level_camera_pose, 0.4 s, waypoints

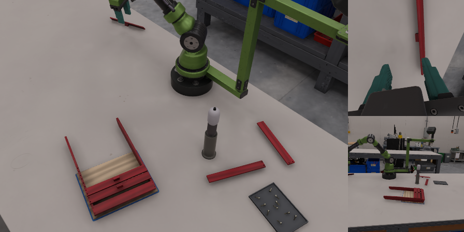R -229 824 1399, 10 98 17, 40 -19 89, 53. Camera 910, 0 73 68, 100 0 0
R443706600510598517540481589053

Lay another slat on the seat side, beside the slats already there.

R447707608510598518550479584050
